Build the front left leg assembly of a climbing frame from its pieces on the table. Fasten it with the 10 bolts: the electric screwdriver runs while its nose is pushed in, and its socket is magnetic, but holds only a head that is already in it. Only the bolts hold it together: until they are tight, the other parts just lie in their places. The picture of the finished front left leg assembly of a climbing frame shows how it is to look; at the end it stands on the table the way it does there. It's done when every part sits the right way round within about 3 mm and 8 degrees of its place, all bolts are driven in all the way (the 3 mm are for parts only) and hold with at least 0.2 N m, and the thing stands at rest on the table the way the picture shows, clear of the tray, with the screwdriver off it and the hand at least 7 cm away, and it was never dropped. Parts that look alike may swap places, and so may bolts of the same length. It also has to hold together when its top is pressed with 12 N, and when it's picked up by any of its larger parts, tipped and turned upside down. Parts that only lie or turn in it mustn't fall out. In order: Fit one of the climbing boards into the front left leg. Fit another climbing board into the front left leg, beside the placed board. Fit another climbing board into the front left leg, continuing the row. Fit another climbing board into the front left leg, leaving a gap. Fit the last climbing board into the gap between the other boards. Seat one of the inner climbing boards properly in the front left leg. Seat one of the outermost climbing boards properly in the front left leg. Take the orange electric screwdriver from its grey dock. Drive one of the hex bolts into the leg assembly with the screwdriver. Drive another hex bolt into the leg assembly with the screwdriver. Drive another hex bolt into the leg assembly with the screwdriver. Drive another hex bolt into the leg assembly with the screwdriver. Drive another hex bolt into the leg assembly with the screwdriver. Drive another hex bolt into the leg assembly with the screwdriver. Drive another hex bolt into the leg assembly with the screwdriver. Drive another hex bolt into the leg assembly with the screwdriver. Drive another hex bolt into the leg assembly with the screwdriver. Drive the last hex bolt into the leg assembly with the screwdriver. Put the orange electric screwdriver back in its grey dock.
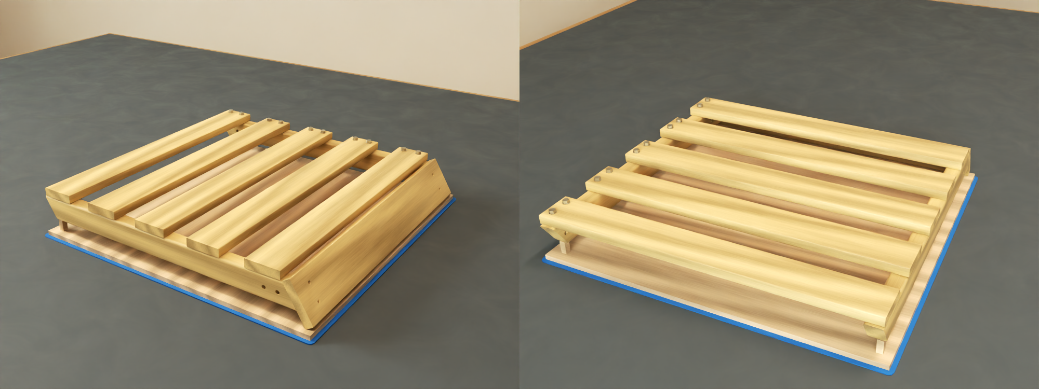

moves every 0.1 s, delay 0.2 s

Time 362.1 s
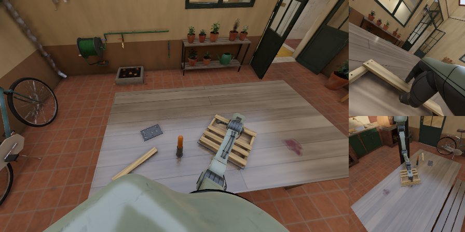C550 R611697398519595525557469576022t519528649i520586650m508553580r487550571e540654284 E550550

Rr500499505
Rm500500502
Rm500500502
hold
hold
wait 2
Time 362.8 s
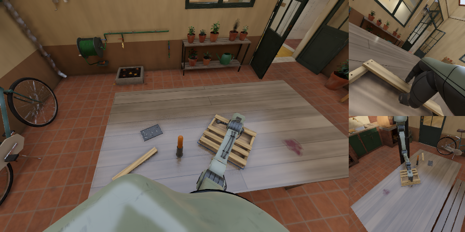C550 R611697398519595525557469576023t519527649i520586650m508552589r487549579e540654284 E550550

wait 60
R500498500
R500493500
R500487499500499500500
R497480499499498500500
R491474499499498501500
R483470500499496500500t500496500i499503500
R474471499498492500500i499504500
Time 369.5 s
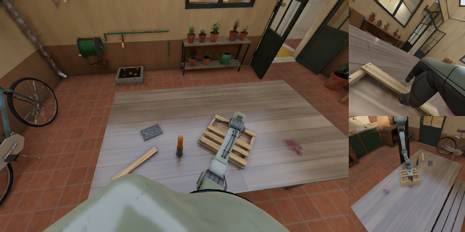C550 R610690398518595525556469577023t519527649i520586650m508552589r487549579e540654284 E550550

R465475499497490500500
R458481498497488500500
R453487497497487501500
R451491497496487501500
R450493497496488500500
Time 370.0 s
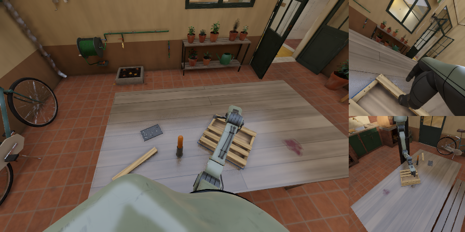C550 R592677397515596524542472587028t519523649i519590650m508552590r487549579e534657281 E550550

R449495496497488501500
R449497495497488501500
R450499494496488501500
R450501493497488501500
R450502493497489501500
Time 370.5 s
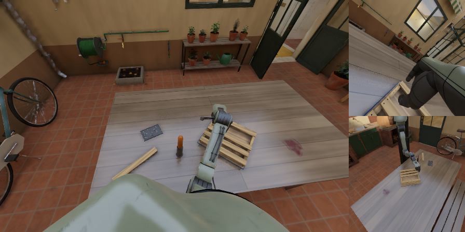C550 R564674394510597521521477595028t519523649i519590650m508552590r487549579e527660277 E550550

R449501492497490501500
R448501491497490500500
R449502491497490500500
R450502491497490501500
R451503490497490501500
